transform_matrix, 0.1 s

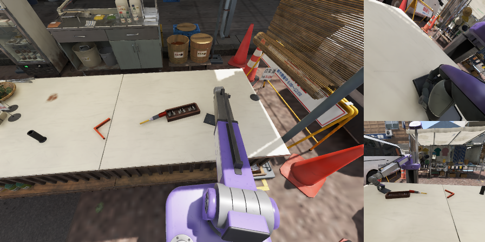R 665 -191 757, 3 1 -100, -99 -10 -3, 0, tips 18 43 102, 21 54 102, 7 32 72, -8 29 66, -17 30 57. Base. Head -5 54. Camera 29 164 1653, 58 -5 -81, -9 -100 0
matrix: 0.099 -0.995 0.030 0.665 -0.995 -0.099 0.012 -0.191 -0.009 -0.031 -0.999 0.757; gripper: 0.000; thumb: 0.018 0.043 0.102; index: 0.021 0.054 0.102; middle: 0.007 0.032 0.072; ring: -0.008 0.029 0.066; little: -0.017 0.030 0.057
base: 0.000 0.000 0.000
head: -0.088 0.942

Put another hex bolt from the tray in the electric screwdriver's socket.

matrix: 0.100 -0.995 0.029 0.666 -0.995 -0.099 0.013 -0.192 -0.010 -0.030 -1.000 0.760; thumb: 0.019 0.047 0.100; index: 0.020 0.051 0.100; middle: 0.007 0.033 0.070; ring: -0.008 0.029 0.064; little: -0.017 0.031 0.057
